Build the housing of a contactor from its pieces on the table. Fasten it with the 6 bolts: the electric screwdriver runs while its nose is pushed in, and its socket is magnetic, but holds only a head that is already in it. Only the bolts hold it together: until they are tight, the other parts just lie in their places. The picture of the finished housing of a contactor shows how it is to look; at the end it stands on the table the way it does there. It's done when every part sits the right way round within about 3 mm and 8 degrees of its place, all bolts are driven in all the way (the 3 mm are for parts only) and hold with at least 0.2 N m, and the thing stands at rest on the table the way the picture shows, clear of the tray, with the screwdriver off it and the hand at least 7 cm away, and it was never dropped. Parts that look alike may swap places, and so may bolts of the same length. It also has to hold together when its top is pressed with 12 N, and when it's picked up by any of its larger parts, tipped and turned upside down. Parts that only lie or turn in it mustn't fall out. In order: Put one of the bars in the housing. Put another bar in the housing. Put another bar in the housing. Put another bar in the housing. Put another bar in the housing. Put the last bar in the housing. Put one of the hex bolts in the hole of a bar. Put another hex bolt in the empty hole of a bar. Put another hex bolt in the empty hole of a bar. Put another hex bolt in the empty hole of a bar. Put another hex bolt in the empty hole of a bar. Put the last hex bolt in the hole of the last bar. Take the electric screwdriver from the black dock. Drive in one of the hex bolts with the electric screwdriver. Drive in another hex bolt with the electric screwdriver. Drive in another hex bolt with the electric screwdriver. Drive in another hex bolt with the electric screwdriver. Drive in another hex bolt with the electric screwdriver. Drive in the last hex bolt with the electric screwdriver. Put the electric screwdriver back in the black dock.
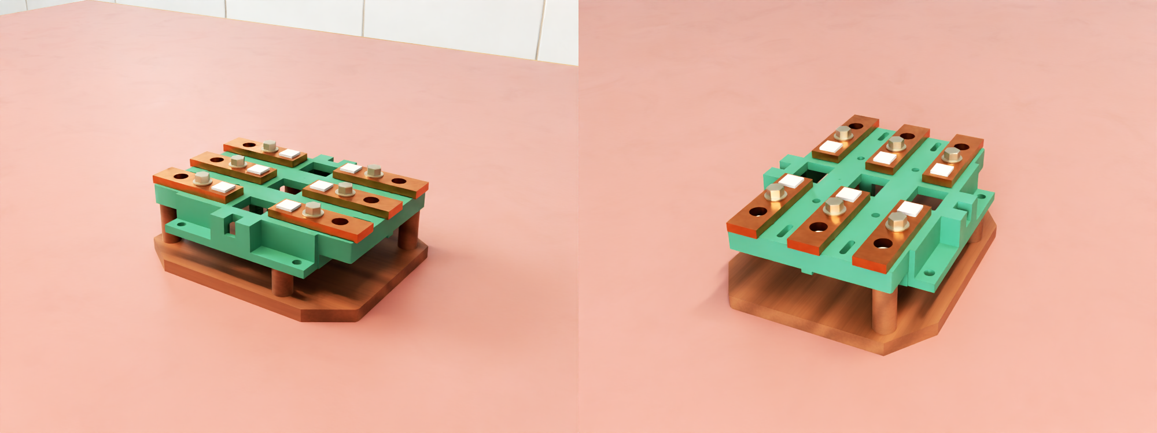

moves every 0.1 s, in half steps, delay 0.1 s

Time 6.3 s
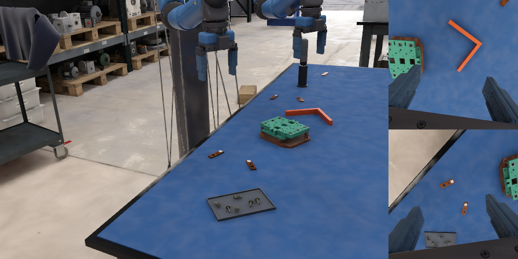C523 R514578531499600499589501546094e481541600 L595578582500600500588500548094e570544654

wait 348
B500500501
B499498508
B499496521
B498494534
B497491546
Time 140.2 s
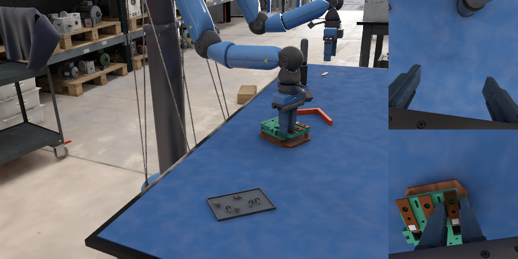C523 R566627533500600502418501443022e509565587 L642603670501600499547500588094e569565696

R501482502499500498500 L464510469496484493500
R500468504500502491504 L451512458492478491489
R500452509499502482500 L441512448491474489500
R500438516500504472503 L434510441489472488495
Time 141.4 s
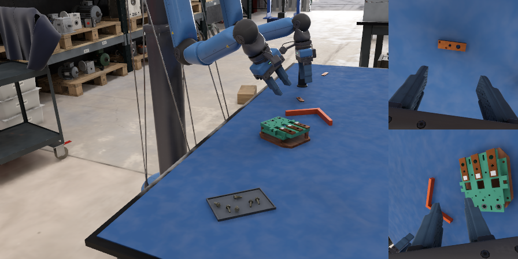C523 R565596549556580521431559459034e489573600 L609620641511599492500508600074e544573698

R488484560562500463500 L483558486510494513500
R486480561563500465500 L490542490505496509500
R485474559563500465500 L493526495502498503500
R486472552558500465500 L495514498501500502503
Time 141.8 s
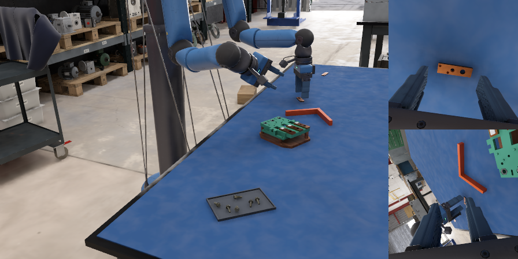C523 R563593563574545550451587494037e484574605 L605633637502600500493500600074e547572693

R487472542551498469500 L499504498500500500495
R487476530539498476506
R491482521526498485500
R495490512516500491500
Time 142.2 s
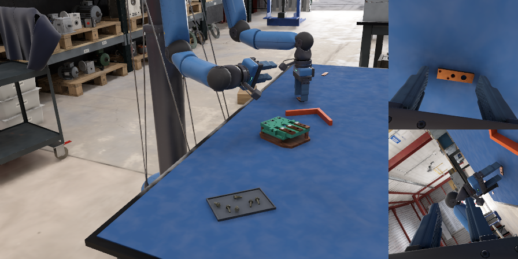C523 R560587573580505560472592529037e481575610 L605635637501600500493500600072e548572693

R498494505
R501498502502500499497
hold
hold
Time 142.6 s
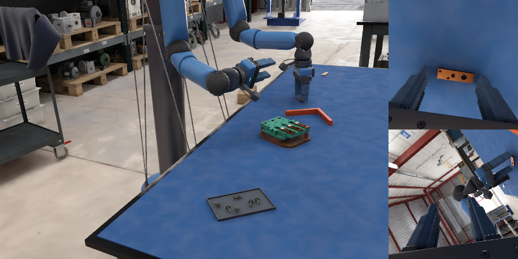C523 R560586575580498560476590535043e480575611 L605635637501600500493500600072e548572693

R500500500500500500507
hold
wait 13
L498500501
L497506504
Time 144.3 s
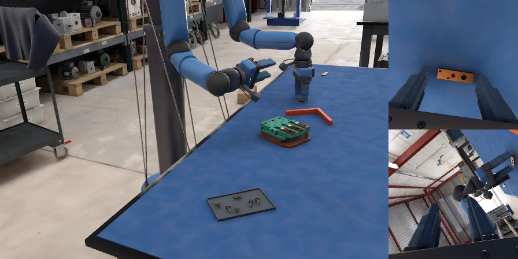C523 R560586575580498560476590535040e480575611 L605635637501600500493500600072e548572693

L497510506
L498512505
L499510503498500501460
L500506500498500501460
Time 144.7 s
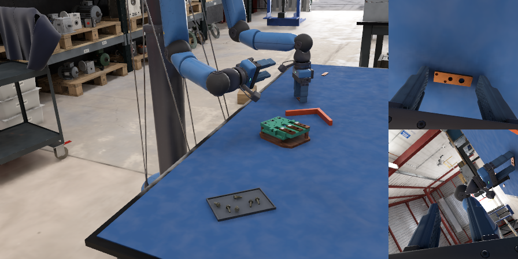C523 R560586575580498560476590535040e480575611 L604638638501600500493500600072e547572694

L500504500500500500460
hold
L499500498500500500460
L500498500500500500490
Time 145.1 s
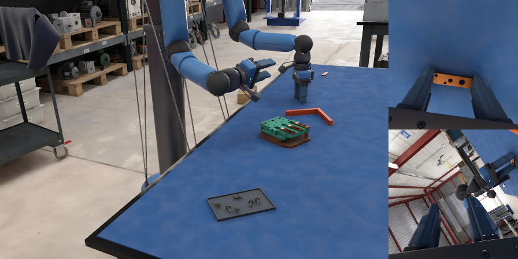C523 R560586575580498560476590535040e480575611 L604638638501600500493500600056e547572694

L500498500500500500490
L500500500500500500490
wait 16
L498498501
L499494498
L500486496497500499500
L496472493493496499500
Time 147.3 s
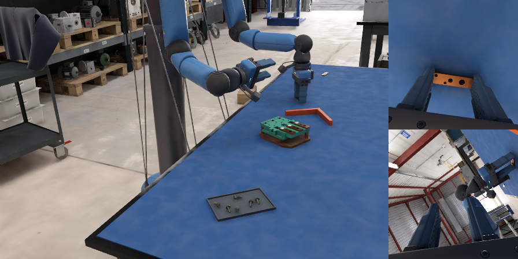C523 R560586575580498560476590535040e480575611 L604638638501600500493500600055e547572694

L492458491486494499500
L488438479478492498500
L486422467471490498500
L484412459465488499500
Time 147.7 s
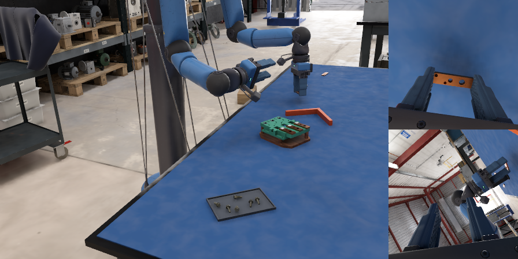C523 R560586575580498560476590535040e480575611 L602626634503599486488514598055e543573698

L484406456462488501500
L483410457463490507500
L477418455467490514500
L472436454470490524500
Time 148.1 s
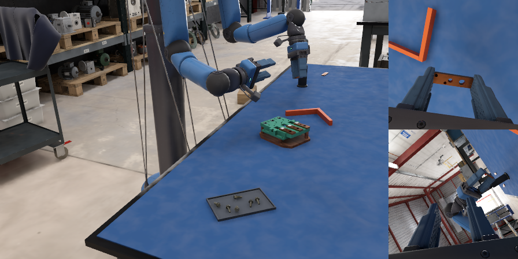C523 R560586575580498560476590535040e480575611 L599608626503593463481537591055e541574700

L467456450473492534500
L463474447477492545500
L460486442482492554500
L458492441486492561500
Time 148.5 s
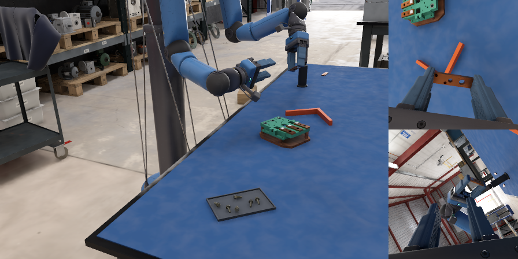C523 R560586575580498560476590535040e480575611 L590598613481580443460547579055e546573697

L458492441491494565500
L459490443494496567500
L460488445498496570500
L460482445503498574500
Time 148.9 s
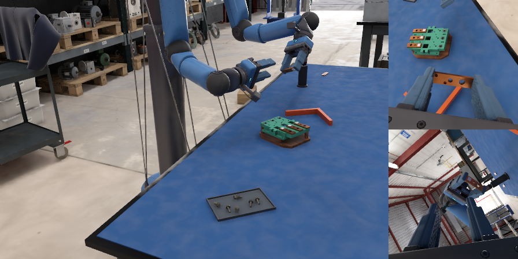C523 R560586575580498560476590535040e480575611 L582596602452562438441529575055e552571691

L460476445507500574500
L462470445511500572500
R498500501 L465466446511500569500
R498500501501500497500 L470470455511500560500
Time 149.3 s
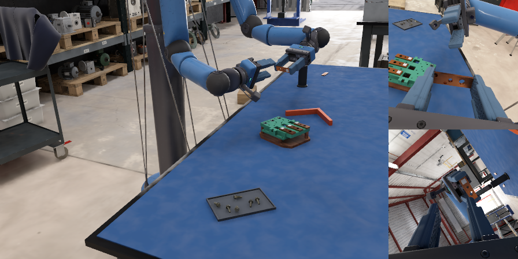C523 R560586575580498560476590535040e480575611 L573591590426530440435489575055e560565681

R498500501501502497500 L475476464510502550500
L484482475506502536500
L489488485506500522500
L495494496
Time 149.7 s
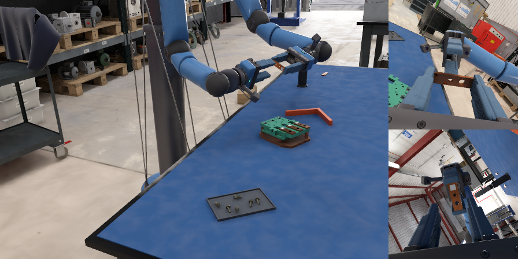C523 R560586575580497560477590536040e480575612 L568585581419504442446460574055e565560672

L499498498501500502500
L500498500
hold
R500500500
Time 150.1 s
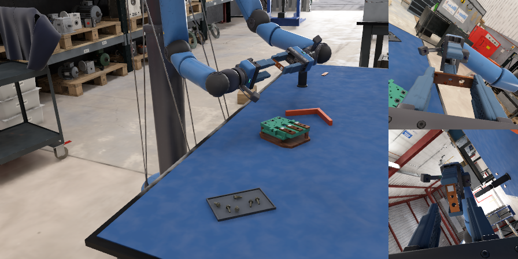C523 R560586575580497560477590536040e480575612 L567584580419501442447456573055e565560671

hold
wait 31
R502500503
R509498508
R518496515498498501500
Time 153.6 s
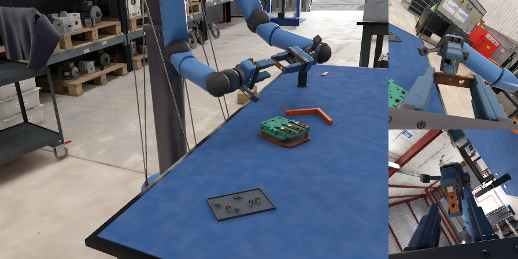C523 R560586575580497560477590536040e480575612 L567584580419501442447456573055e565560671

R521498518
R521498518499498503500
R520498516
R519498513
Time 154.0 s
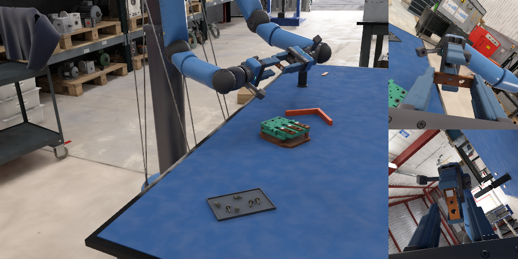C523 R565586579579498561475590535040e480575612 L567584580419501442447456573055e565560671

R511500508498500501500
R506500503
R504498503
hold
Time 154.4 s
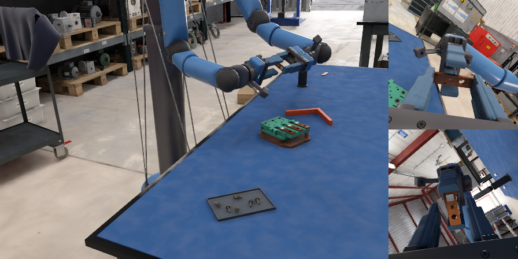C523 R567586580579499561475591534040e480575612 L567584580419501442447456573055e565560671

hold
R500500500500498500460
hold
R500500500500500500500 L500500500
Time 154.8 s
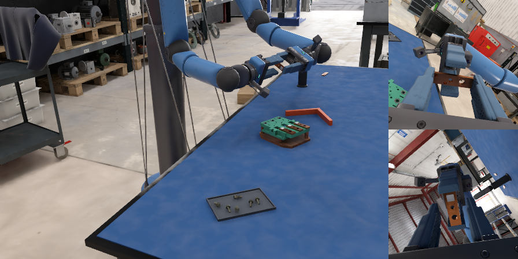C523 R568586581579499562475591534040e480575612 L567584580419501442447457573055e565560671

hold
hold
hold
hold
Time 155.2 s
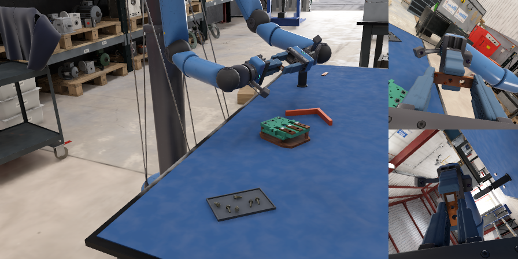C523 R568586581579499561475591534016e480575612 L567585580419501442447457573055e565560671

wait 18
L500500500501500502520
hold
hold
R498498501 L500498500500500500500
hold
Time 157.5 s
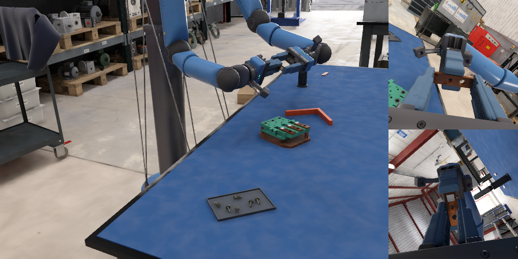C523 R568586581579499561474590534016e480575612 L567585580419501442447456573058e565560671

hold
hold
R499500498 L502500503
R495500496 L507500508
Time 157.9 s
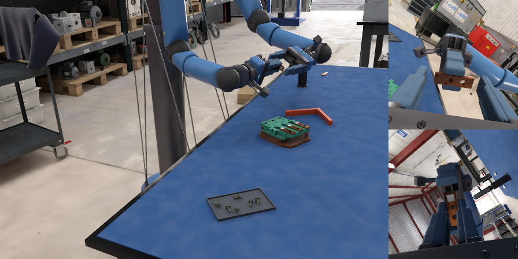C523 R567586581579499561475591534016e480575612 L568584580419501442447456573075e565560671

R490502494498500501500 L515500514
R488504491494500506500 L523498521496498497500
R489512485484498512500 L524494535493494495500
R493522483472496520500 L523490549490490490500
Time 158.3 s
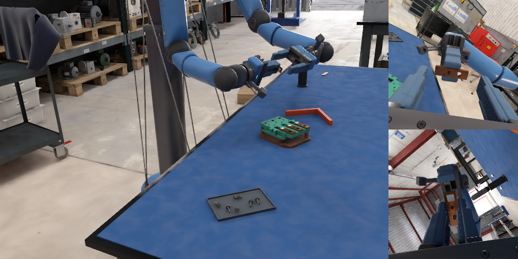C523 R565587578579506562470591528016e481575611 L572584585420501440445459573075e565561675

R499530482458496528500 L515486556487488485500
R506532478446496535500 L505482557484486484500
R511530475439494539500 L498484545486486487500
R513526474436494538500 L496488530491488492500
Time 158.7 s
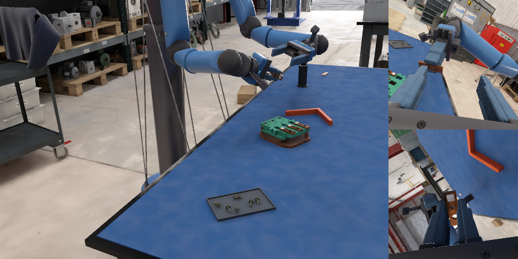C523 R565593574571542556451587498016e482574609 L574581596426504433435472570075e559567685

R512522473438496537500 L498492517
R510520474440496536500 L498498505497498499500
R509526472444496536500 L500500500498500501500
R507534471452496536500
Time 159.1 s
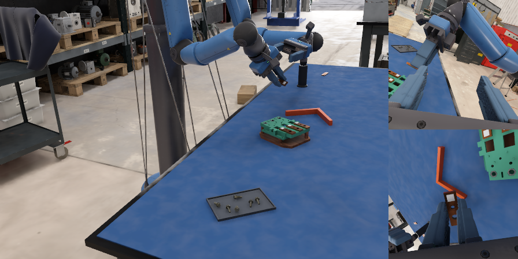C523 R568599566549583525428555457016e487574607 L574580599429503430431476568075e554570691

R502552476463496539500
R500572479470496544500
R497578483479496544500
R497574486486496540500
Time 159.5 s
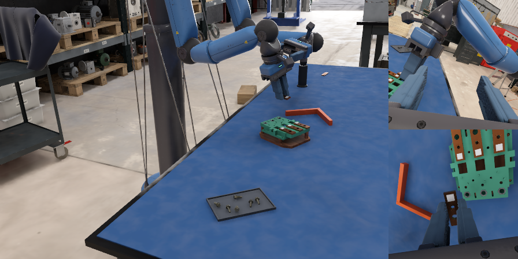C523 R569610562523597506419522446016e492573605 L574580599429503430431476569075e554570691

R497562490491496533500
R497548495494498522500
R496532497498500513500
R498516501
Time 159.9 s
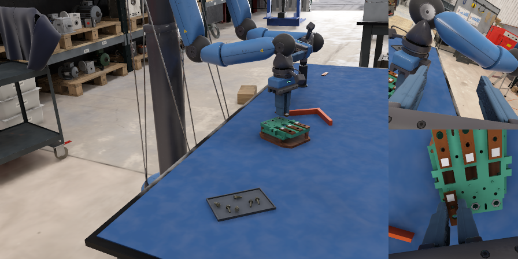C523 R568624560500600501417500443016e500571602 L574580599429503430431476569075e554570691

R498506501
R498504501
hold
hold
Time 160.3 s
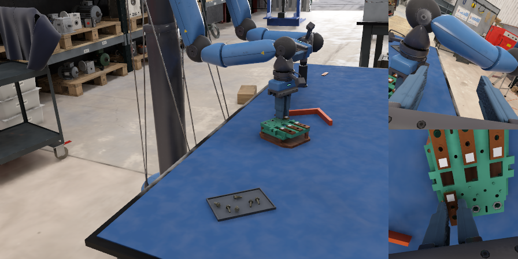C523 R568625560500600501417500444016e500571602 L574580599429503430431476569075e554570691

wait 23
R499502498
R501504497499500503500
R500506500
R500506500
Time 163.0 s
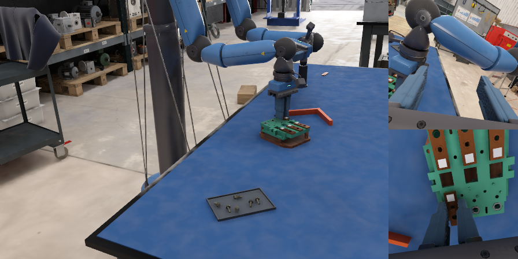C523 R568625560499600501417500444016e501571602 L574580599429503430431476569075e554570691

hold
R501502497
R500500500
hold
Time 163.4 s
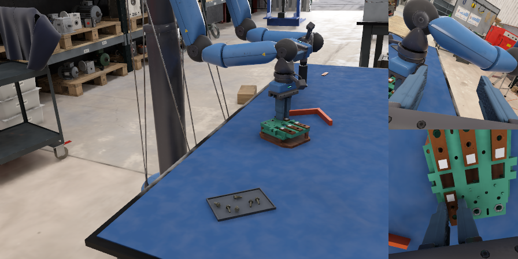C523 R568626560499600501417499444016e501571601 L574580599429503430431476569075e554570691

R497500499
hold
hold
R500502500
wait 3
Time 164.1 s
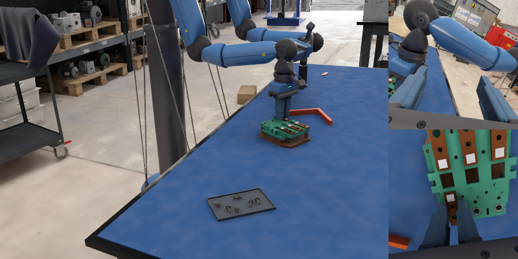C523 R568626560499600501417499444016e501571602 L574580599429503430431476569075e554570691

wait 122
R500502500500500500514
R500502500500500500506
hold
hold
hold
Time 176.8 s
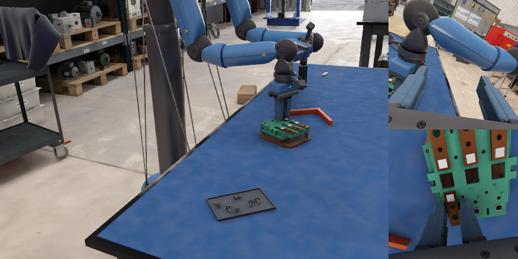C523 R568627560498600501417499444022e501571601 L574580599429503430431476569075e554570691

hold
R499496498
R497494499
R500488500
R500480500
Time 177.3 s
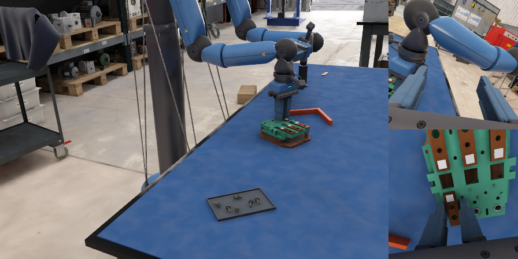C523 R568626560499600501417499444022e501571601 L574580599429503430431476569075e554570691

R501470502499498498500
R501462502
R499462503502500499500
R501470502
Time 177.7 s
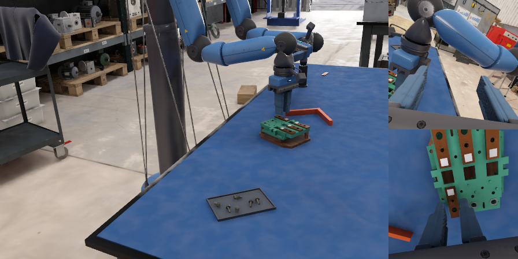C523 R568620560499600500418500443022e501571602 L574580599429503430431476569075e554570691

R500482500
R500492500500500500500
hold
hold
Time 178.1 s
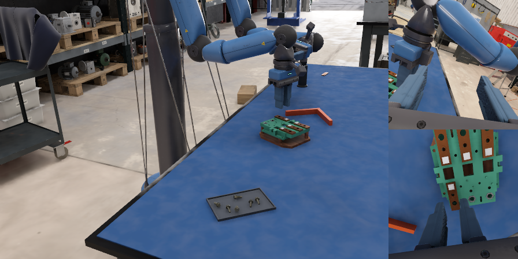C523 R568616560500600501418500443022e501571601 L574580599429503430431476569075e554570691

hold
B501497500
B505486500
L499500498 B511471501
B515461501
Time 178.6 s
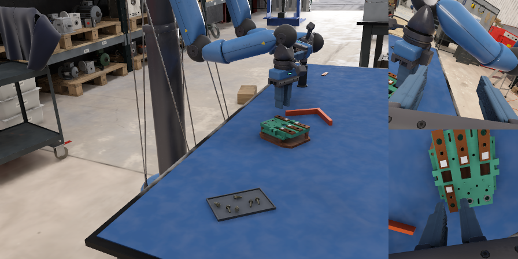C523 R567615557500600500418500443022e501571599 L573580596429502430431477569075e553570688

B515459500
B512466500
B506482500
hold
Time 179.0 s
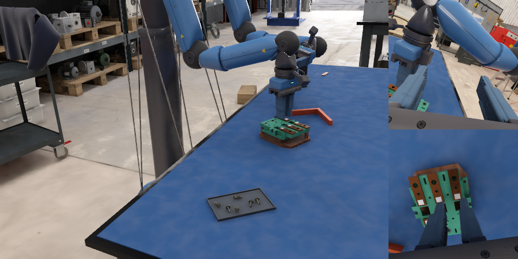C523 R564617536500600502418501443022e498571580 L570581575429504430431476568075e550570669

hold
hold
hold
hold
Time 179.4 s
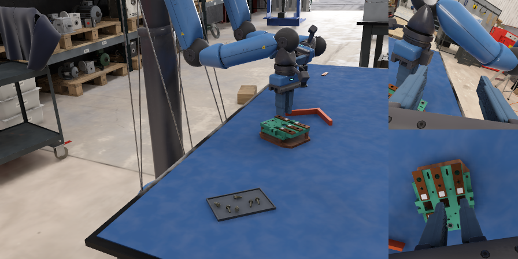C523 R565615541500600500418500443022e498571581 L571580580429502429431477569075e550570670

hold
hold
hold
hold
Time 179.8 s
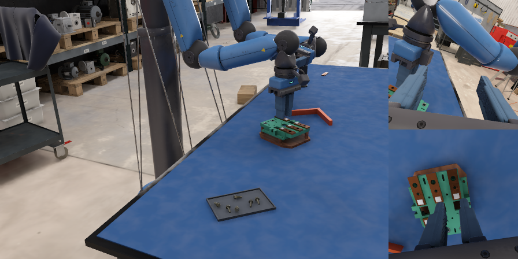C523 R564616539500600501418500443022e498571580 L570580578429503430431476568075e550570670

hold
hold
hold
hold
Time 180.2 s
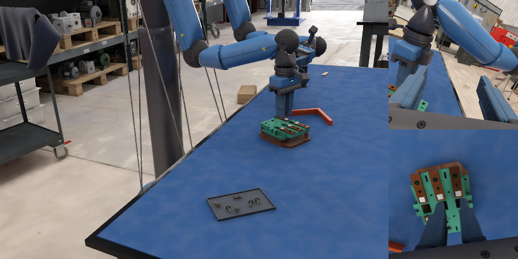C523 R565616539500600501418500443022e498571580 L570580578429503430431476568075e550570670

hold
hold
hold
hold
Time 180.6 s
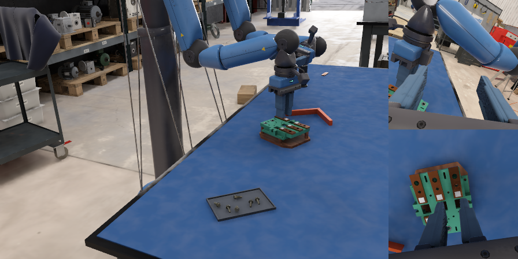C523 R565616539500600501418500443022e498571580 L570580579429503430431476568075e550570670

hold
hold
hold
hold
hold
